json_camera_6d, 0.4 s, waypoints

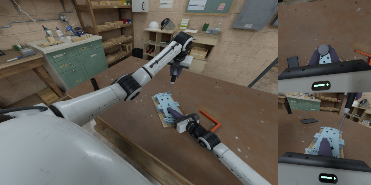R 203 114 618, -35 -34 87, 93 -26 28, 0. L 241 -122 625, 23 36 90, 87 33 -35, 34. Base. Head 33 43. Camera 558, 0 -73 -68
{"right": {"position": [0.203, 0.114, 0.618], "rotation": [-0.131, -0.902, -0.410, 0.926, -0.259, 0.275], "gripper": 0.000}, "left": {"position": [0.241, -0.122, 0.625], "rotation": [0.428, -0.872, 0.239, 0.874, 0.332, -0.354], "gripper": 0.034}, "base": [0.000, 0.000, 0.000], "head": [0.576, 0.750]}

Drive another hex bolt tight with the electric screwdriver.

{"right": {"position": [0.204, 0.120, 0.622], "rotation": [-0.137, -0.910, -0.392, 0.926, -0.258, 0.275], "gripper": 0.001}, "left": {"position": [0.243, -0.122, 0.627], "rotation": [0.428, -0.872, 0.238, 0.874, 0.332, -0.356], "gripper": 0.024}, "base": [0.000, 0.000, 0.000], "head": [0.575, 0.750]}
